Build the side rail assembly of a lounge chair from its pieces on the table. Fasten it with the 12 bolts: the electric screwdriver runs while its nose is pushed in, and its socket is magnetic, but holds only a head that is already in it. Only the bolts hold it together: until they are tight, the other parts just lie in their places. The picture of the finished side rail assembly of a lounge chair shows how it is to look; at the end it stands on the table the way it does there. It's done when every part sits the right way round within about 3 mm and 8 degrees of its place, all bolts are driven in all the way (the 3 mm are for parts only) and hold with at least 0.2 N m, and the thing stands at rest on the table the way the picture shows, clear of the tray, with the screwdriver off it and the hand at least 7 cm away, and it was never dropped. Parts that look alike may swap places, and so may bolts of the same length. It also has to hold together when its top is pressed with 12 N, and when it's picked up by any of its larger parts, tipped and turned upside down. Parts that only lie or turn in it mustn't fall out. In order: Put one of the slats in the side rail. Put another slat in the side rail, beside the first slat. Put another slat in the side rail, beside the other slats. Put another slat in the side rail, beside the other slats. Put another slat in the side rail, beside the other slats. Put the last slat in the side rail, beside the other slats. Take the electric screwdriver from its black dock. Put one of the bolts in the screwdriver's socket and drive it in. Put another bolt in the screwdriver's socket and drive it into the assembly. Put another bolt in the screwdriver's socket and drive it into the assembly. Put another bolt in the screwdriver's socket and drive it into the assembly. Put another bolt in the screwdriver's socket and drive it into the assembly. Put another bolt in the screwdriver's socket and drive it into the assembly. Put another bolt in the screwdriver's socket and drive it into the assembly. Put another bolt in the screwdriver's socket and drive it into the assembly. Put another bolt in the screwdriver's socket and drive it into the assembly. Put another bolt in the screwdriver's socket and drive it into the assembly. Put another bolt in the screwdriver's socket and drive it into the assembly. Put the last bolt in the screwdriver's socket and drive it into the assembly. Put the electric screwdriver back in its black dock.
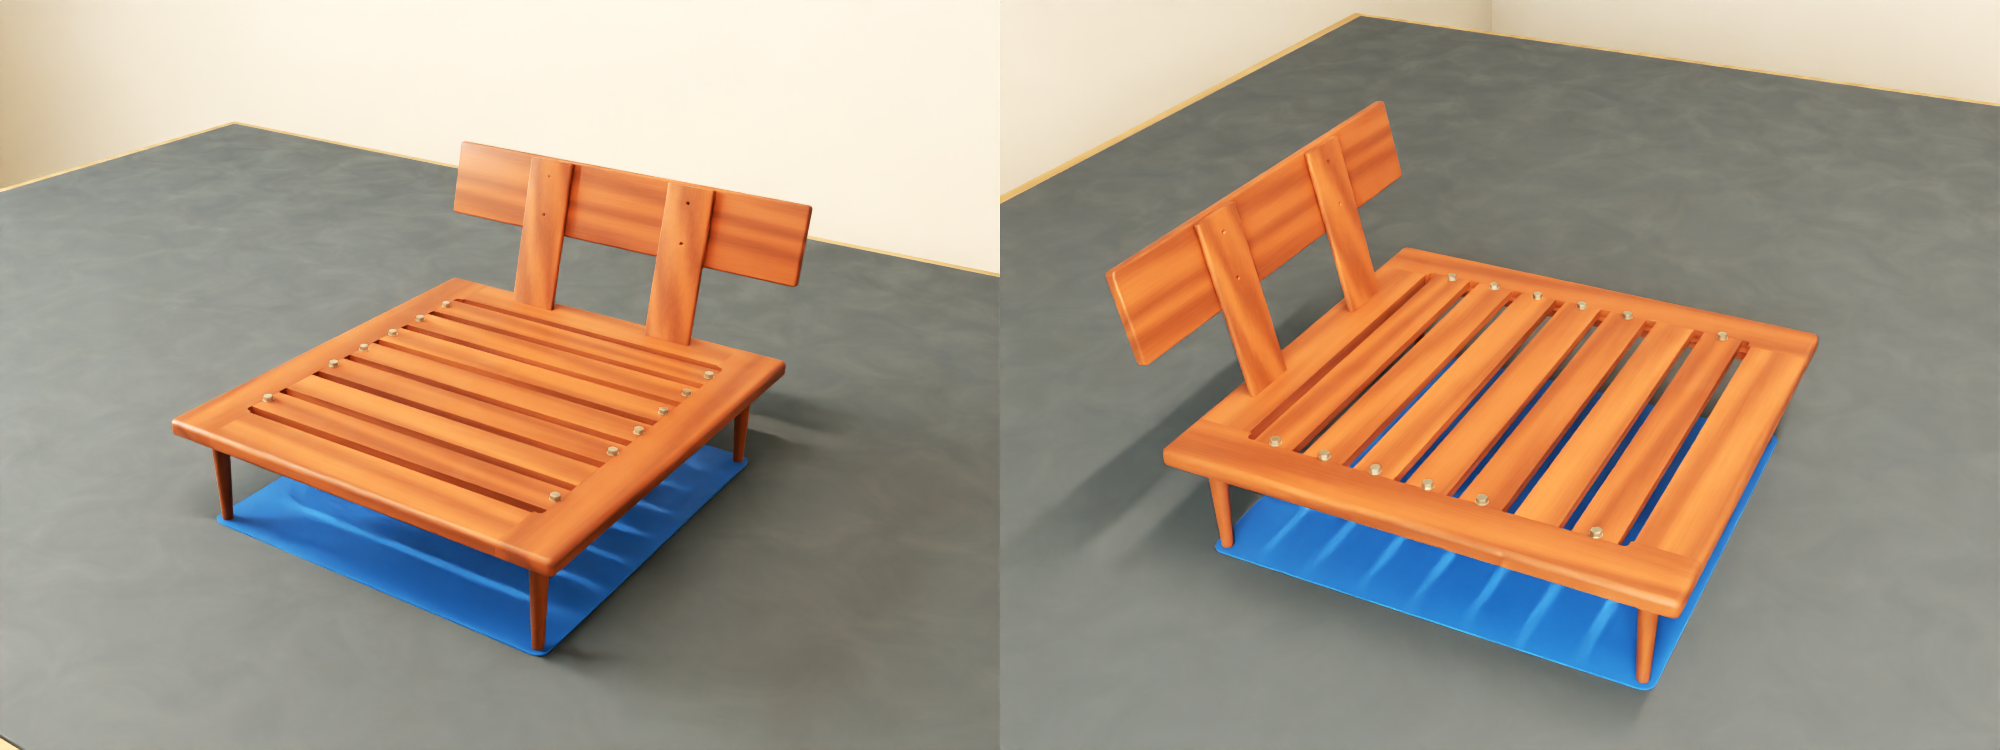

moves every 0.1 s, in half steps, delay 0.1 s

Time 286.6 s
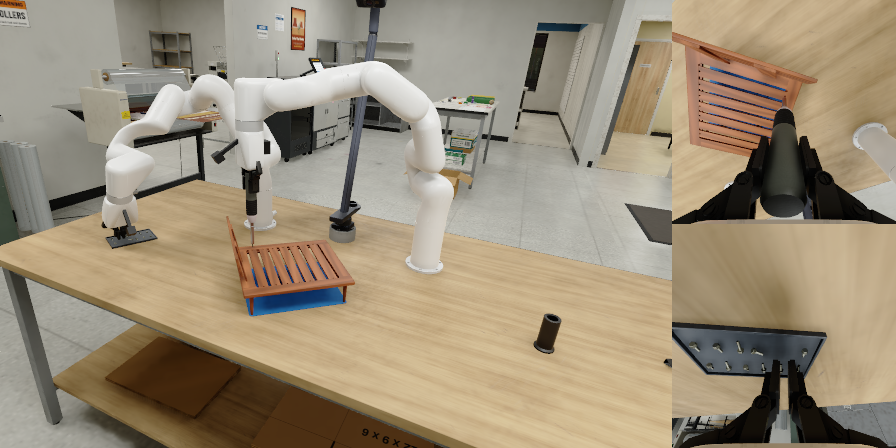C523 R319658568474593527429500430008e382542626 L441596528500600500442500582032e546533546

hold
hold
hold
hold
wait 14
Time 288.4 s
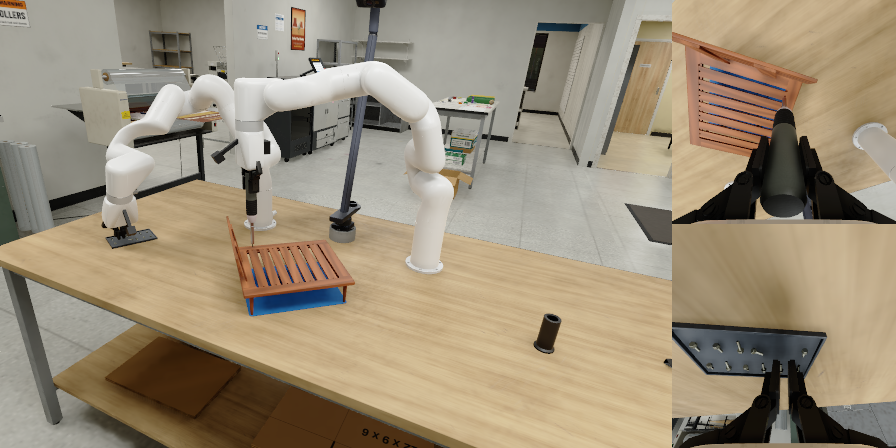C523 R319658568474593527429500430008e382542626 L441596528500600500442500582032e546533546

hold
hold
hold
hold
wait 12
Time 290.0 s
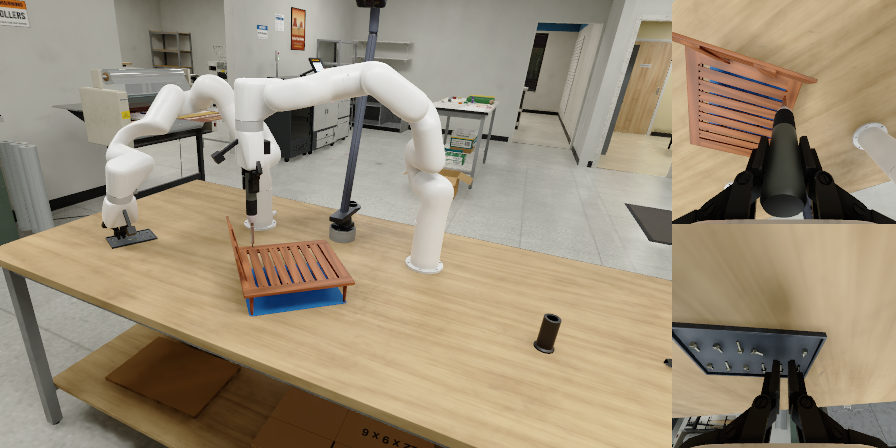C523 R319658568474593527429500430008e382542626 L441596528500600500442500582032e546533546

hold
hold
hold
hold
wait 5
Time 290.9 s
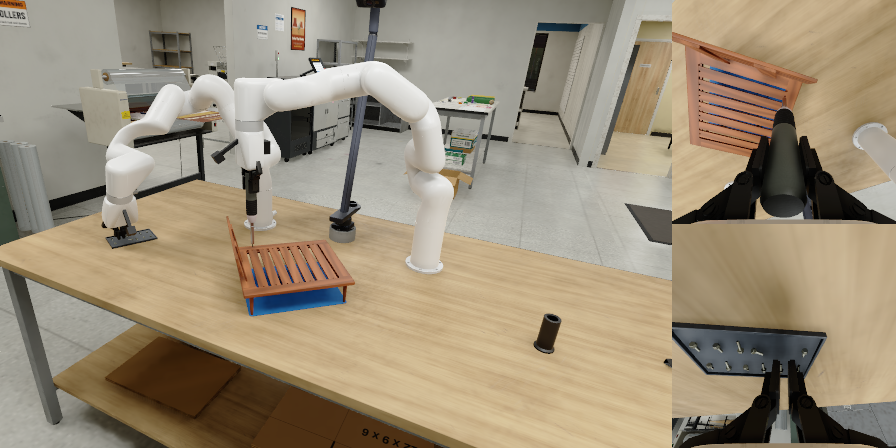C523 R319658568474593527429500430008e382542626 L441596528500600500442500582032e546533546

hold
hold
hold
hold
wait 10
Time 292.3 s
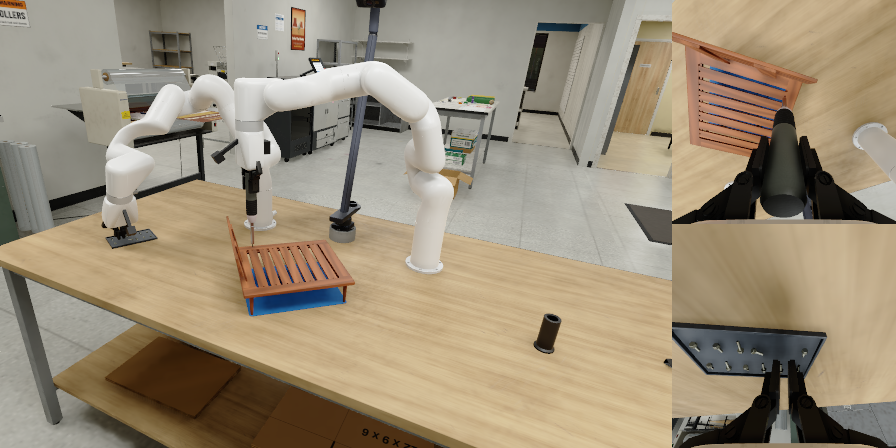C523 R319658568474593527429500430008e382542626 L441596528500600500442500582032e546533546

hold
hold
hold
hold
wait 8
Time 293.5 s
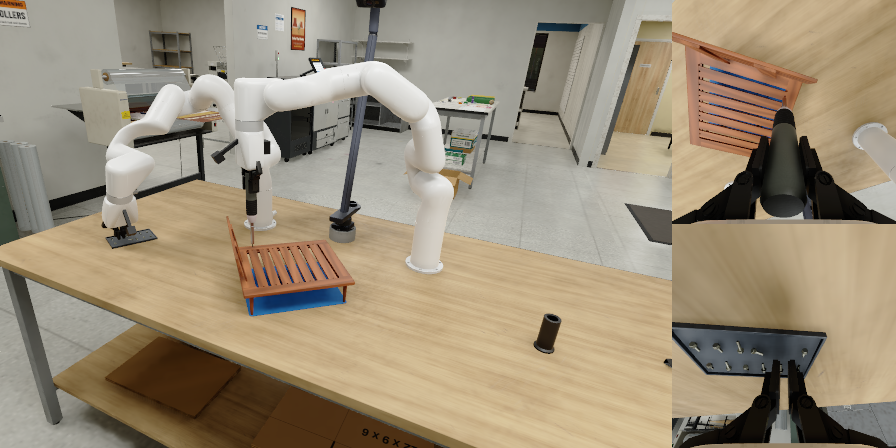C523 R319658568474593527429500430008e382542626 L441596528500600500442500582032e546533546

hold
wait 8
R500498500
R500496502 L500500500
R500490502500498500500 L500504500
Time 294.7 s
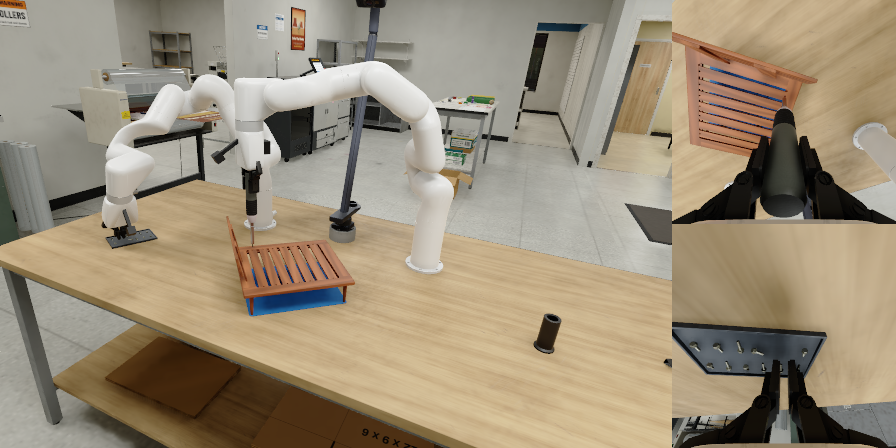C523 R319657568474593527429500430008e382542626 L441596528500600500442500582032e546533546

R502486502500494500500 L498506500
R502482502500488500500 L498506500
R505482505500478500500 L498504500
R507480507500466500500 L500504500
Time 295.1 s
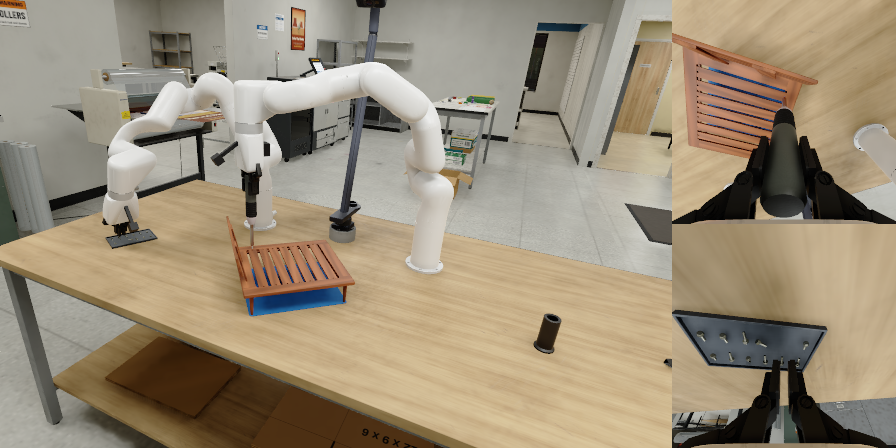C523 R320654568473593525433500425008e385540627 L440598528500600500442500582032e546533546

R511484509500456500500e540474515 L500504500
R510492513500450500500 L500502500
R510504513500448500500 L500502502
R510512511500454500500 L502502502
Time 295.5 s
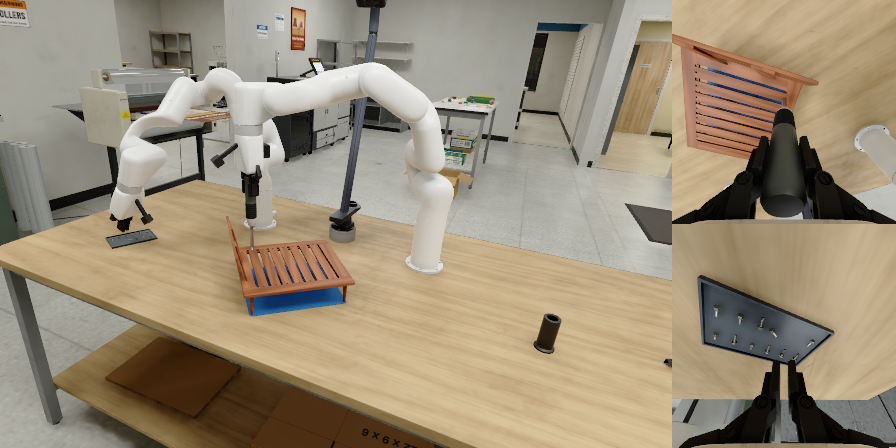C523 R322652571466593515463501407008e392535630 L440599528500600500442500582032e545533546

R507516507498464500500 L502502500
R504518503498474500500
R503522504500486500500 L500498500
R502518500500494500500
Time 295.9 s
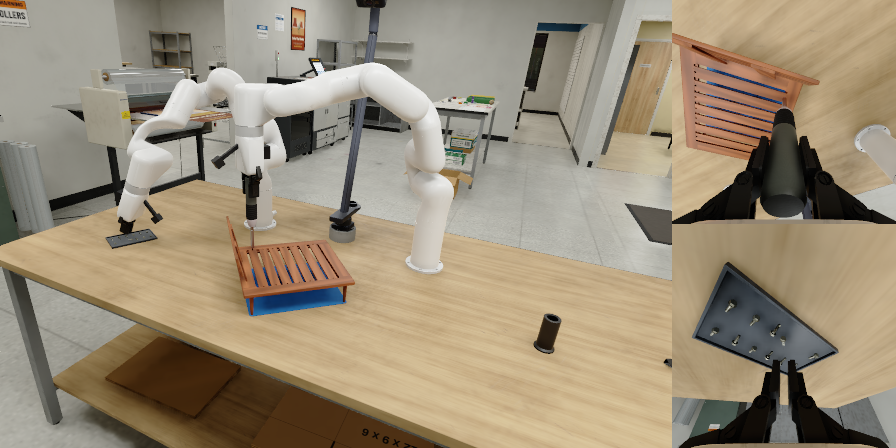C523 R323655572463593505487500401008e393535634 L441599528500600500442500582032e546533546

R500512500
R500506500
R500504502
hold
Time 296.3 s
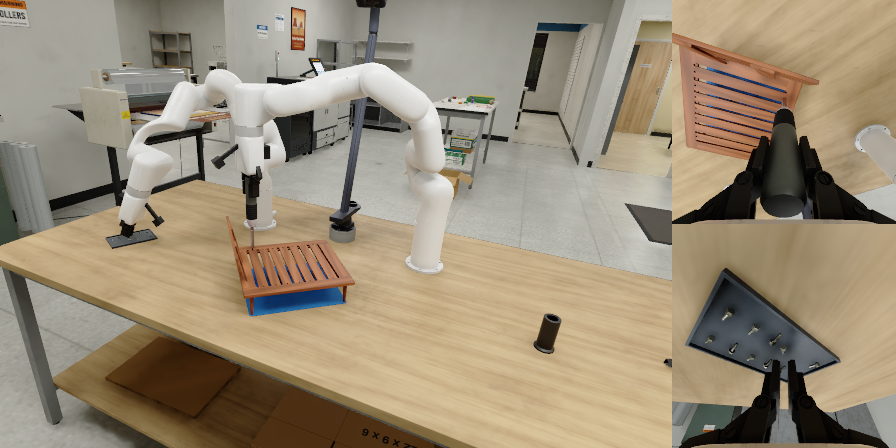C523 R323658572463593505488500401008e391537635 L441599528500600500442500582032e546533546

hold
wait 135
R500504500500498500500 L498500500
R500508500500496500500 L498502500
R500512500e492504497 L500504500
